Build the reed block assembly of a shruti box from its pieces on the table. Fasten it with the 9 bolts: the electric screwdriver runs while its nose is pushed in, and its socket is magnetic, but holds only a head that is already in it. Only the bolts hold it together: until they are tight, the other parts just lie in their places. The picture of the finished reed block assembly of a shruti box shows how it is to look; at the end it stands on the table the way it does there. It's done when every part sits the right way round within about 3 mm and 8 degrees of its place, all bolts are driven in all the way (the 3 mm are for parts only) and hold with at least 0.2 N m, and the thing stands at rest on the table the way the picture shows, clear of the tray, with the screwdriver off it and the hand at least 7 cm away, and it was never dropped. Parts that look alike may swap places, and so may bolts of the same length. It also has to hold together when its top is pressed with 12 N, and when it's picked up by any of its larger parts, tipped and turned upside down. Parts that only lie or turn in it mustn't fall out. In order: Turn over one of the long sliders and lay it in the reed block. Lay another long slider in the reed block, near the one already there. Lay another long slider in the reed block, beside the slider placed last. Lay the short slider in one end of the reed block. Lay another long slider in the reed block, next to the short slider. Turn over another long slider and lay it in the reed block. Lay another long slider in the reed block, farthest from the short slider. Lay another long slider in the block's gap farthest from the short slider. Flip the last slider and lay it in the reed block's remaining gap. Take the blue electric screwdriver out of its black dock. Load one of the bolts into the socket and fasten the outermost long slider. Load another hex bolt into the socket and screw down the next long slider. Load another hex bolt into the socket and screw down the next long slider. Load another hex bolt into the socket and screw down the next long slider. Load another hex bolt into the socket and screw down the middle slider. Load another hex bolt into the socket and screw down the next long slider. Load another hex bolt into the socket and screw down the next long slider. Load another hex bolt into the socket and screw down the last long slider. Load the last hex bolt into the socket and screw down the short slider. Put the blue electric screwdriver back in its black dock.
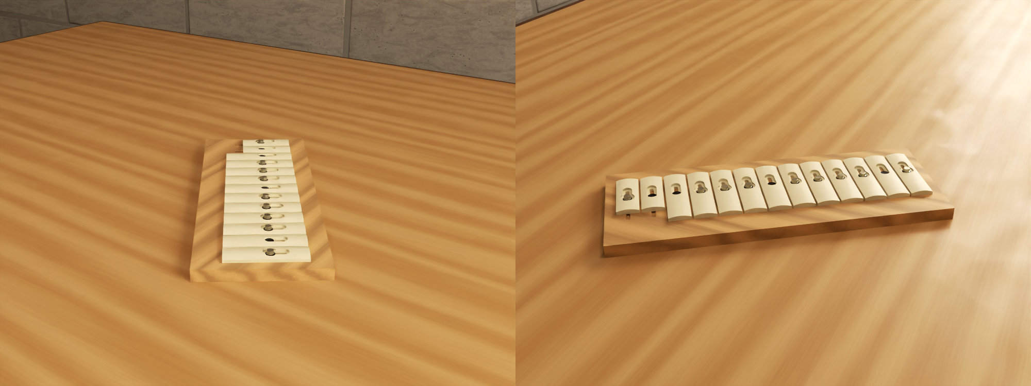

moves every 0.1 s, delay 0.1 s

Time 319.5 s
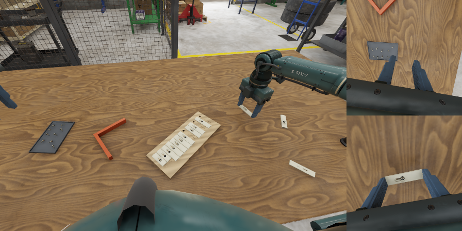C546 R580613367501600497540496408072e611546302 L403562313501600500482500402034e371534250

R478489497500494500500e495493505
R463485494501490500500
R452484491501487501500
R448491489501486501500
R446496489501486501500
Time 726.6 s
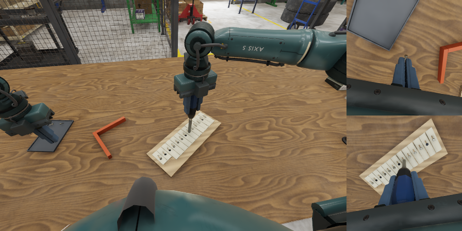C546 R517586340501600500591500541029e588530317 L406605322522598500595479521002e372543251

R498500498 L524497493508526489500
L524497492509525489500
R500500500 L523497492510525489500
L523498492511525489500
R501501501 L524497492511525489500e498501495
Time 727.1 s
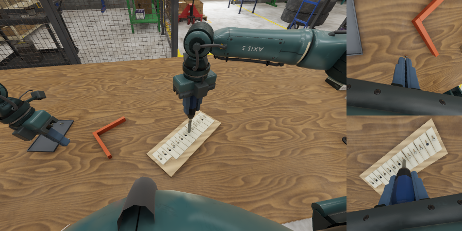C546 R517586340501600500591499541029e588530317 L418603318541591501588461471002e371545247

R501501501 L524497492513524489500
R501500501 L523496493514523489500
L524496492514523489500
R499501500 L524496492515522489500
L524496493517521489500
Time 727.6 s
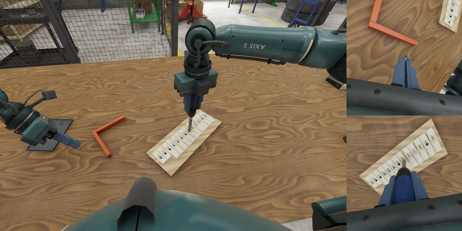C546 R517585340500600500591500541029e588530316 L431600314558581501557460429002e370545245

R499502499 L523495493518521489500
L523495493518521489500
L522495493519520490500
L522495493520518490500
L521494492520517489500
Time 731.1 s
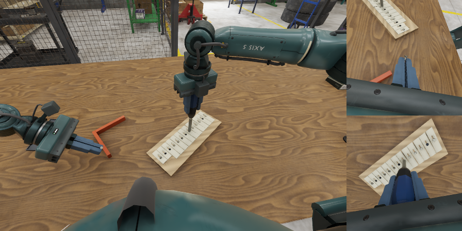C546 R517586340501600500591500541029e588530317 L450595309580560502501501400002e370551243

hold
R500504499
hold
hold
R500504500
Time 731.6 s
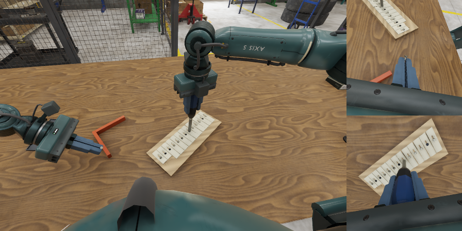C546 R517586340501600500591499541029e588530317 L450595309580560502501501400002e370551243

hold
hold
hold
hold
hold
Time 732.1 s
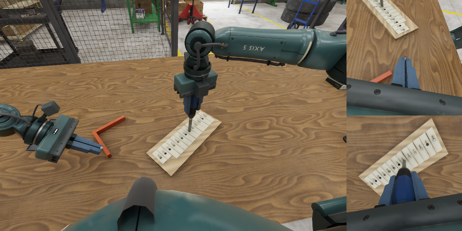C546 R517586340500600500591500541029e588530317 L450595309580560502501501400002e370551243

hold
hold
hold
hold
hold
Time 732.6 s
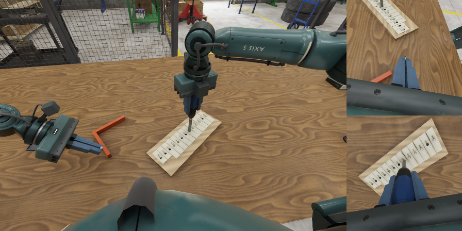C546 R517586340500600500591500541029e588530317 L450595309580560502501501400002e370551243

hold
hold
hold
hold
hold
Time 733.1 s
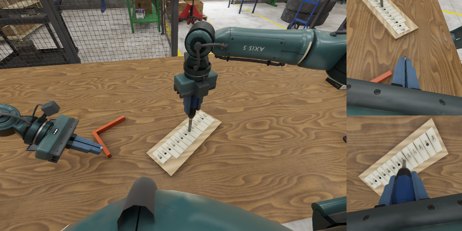C546 R517586340500600500591500541029e588530317 L450595309580560502501501400002e370551242

hold
hold
hold
hold
hold
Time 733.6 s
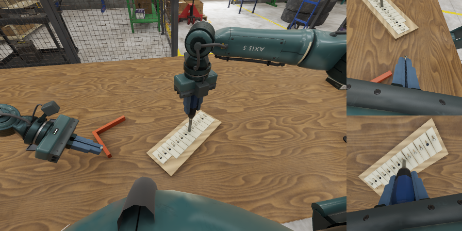C546 R517586340500600500591500541029e588530317 L450595309580560502501501400002e370551242

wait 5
R500504500
hold
R500504500
hold
R500504500
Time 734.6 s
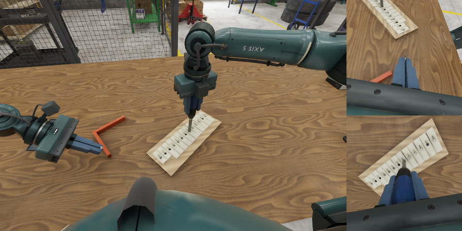C546 R517586340500600500591500541029e588530317 L450595309580560502501501400002e370551243

hold
hold
R500504500
hold
hold
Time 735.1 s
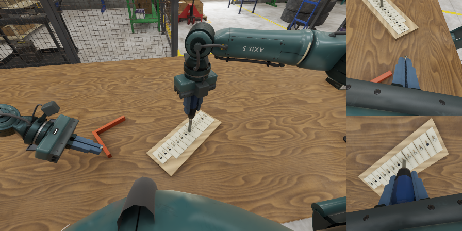C546 R517586340500600500591500541029e588531317 L450595309580560502501501400002e370551243

R499504500
hold
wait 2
R500504500
hold
hold
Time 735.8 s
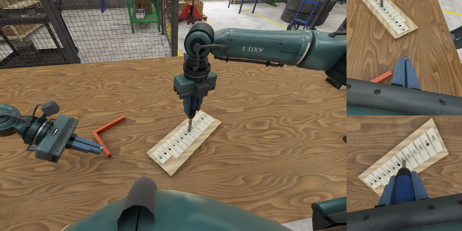C546 R517587340501600500591499541029e588531317 L450595309580560502501501400002e370551243

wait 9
R499500499
R501498500499500502500
R505499502498500506500
R510500504495500511500
R514501506494500514500
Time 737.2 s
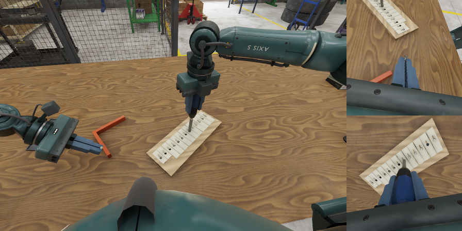C546 R519586341493600497591508541029e593532314 L450595308580560502501501400002e370551242

R516502507493500516500
R516503507492500517500
R516504506493500516500
R513503505495500513500
R510501504496500510500
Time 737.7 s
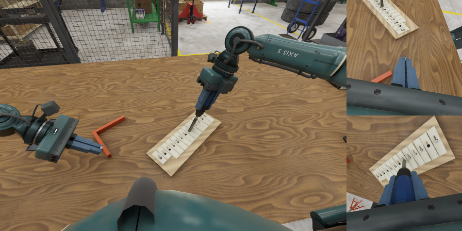C546 R528588344462591484583541538029e606540306 L450595308580560502501501400002e370551242

R508497504497500506500
R506494503498500504500
R504494502499500502500
hold
R501498501
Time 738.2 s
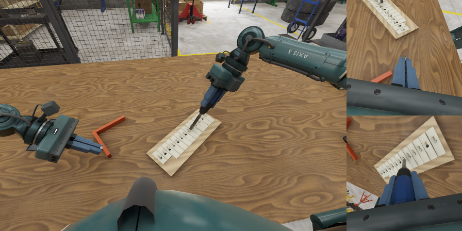C546 R530586346457588481580547537029e608541304 L450595308580560502501501400002e370551242

hold
hold
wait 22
R499498499
R494490497
R487479494501501500500e497489503
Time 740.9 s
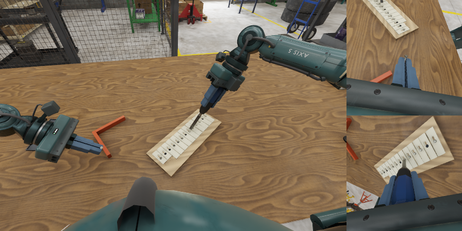C546 R528583345457589481581546537029e608540305 L450596308580560502501501400002e370551242

R481468490502501500500
R477461486503500500500
R472461483503500500500
R467463482503501500500
R463471480503501500500
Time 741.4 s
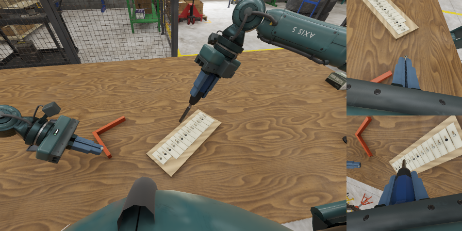C546 R514565337458590487582544538029e603533308 L450596308580560502501501400002e370551242

R460480479503500501500e479484512
R458489477503500501500
R457495476503501500500
R456498475503501500500
R455499475503501500500
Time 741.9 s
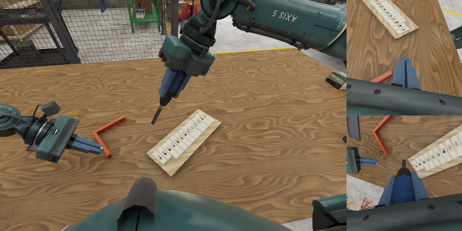C546 R493561325458590492582542539029e589526316 L450596308580560502501501400002e370551242

R454500476503500500500
R454501477503500500500
R455503477503501501500e459488508
R458504477503501501500
R470502482
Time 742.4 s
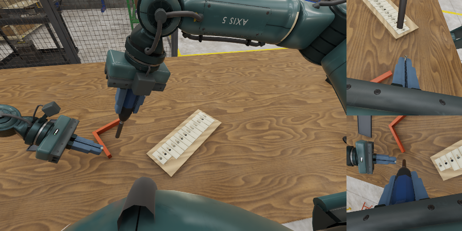C546 R468563312458591498582539541029e567521321 L450596308580560502501501400002e371551243

R482501490501500500500
R493500497
R498500500
hold
hold
hold
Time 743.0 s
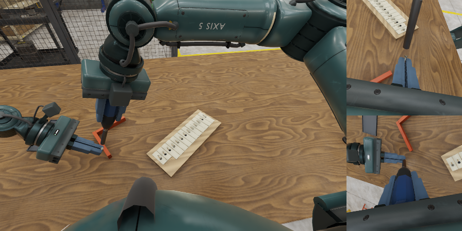C546 R465563310458591498583539541029e562520321 L450596308580560502501501400002e370551242

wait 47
L501497501
L501495503
L502493503
L502494503
R500499500 L503494501
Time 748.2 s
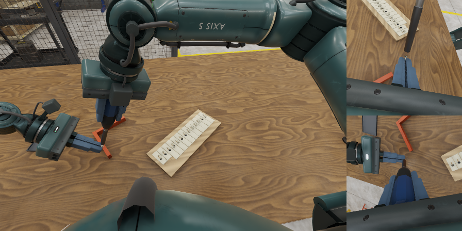C546 R465563310458591498583539541029e562520321 L451594310580560502501501400002e371551243

L502495500
L502496499
L501497498
L500497499
L498498501
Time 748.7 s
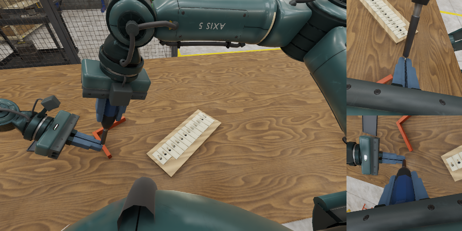C546 R465563310458591498582539541029e562520321 L451592309580560502501501400002e371550243

L500499503500500499500
L503500502
L503500499
L500500497
L498499498
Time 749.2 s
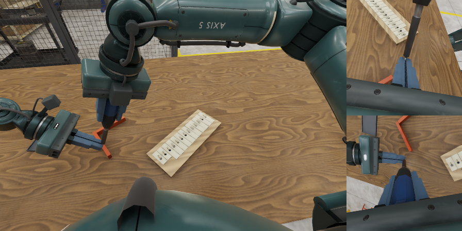C546 R465563310458591498583539541029e562520321 L451592310580559502502501400002e371550243

L498498501
L501499502
L503500501
L502499500
L501496499
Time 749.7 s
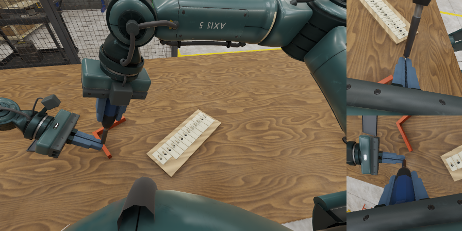C546 R465563310458591499583539541029e562520321 L452592310580560502501501400002e371550244

L501495500
L502495500
L503495500
L503494500
hold
